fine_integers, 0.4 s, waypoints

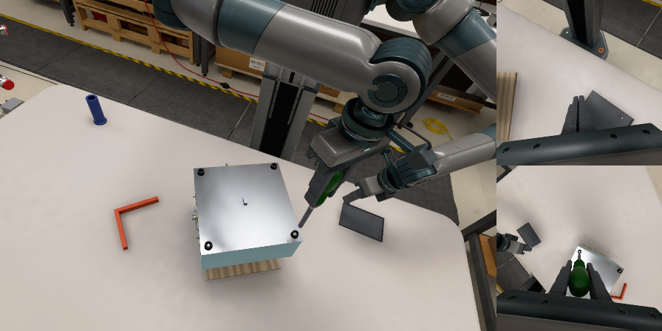R 596 165 382, 0 0 -100, 74 -67 0, 35. L 343 320 84, -16 -26 -95, -65 75 -9, 2. Base. Camera 932 75 805, -62 -11 -77, -32 94 13
59635,16490,38187,28663,12807,-69,3461,34314,31966,8449,9910,-27112,2765,167,0,0,0

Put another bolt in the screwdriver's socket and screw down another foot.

59729,16475,38321,28710,12818,-65,2482,35127,29602,10449,17042,-20253,2644,0,-10,30,2
